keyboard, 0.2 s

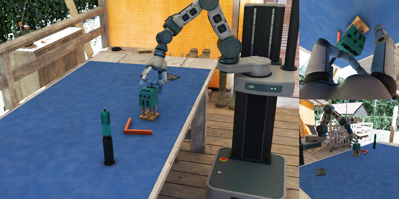R -12 665 1680, -28 87 -42, 84 0 -55, 3, tips 0 -11 128, 97 0 156, 0 11 128, -98 0 155. Base. Camera 823, -1 40 92, 100 3 0

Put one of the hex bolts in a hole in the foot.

> f2 s1 x3
